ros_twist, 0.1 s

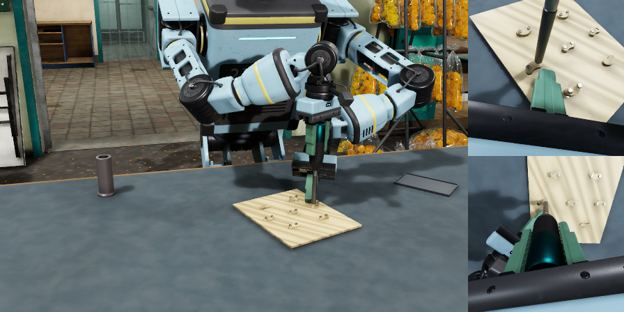R 530 7 163, 0 0 -100, 50 -86 0, 35. L 500 9 22, 71 -40 -58, -50 -87 0, 0. Base. Camera 1534 -445 513, -92 23 -32, 24 97 0

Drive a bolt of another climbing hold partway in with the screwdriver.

right_twist: {linear: {x: -0.002, y: 0.001, z: -0.003}, angular: {x: 0.00, y: 0.00, z: 0.00}}
right_gripper: {position: 0.025}
left_twist: {linear: {x: 0.000, y: 0.000, z: 0.000}, angular: {x: 0.00, y: 0.00, z: 0.00}}
left_gripper: {position: 0.000}
cmd_vel: {linear: {x: 0.000, y: 0.000}, angular: {z: 0.00}}
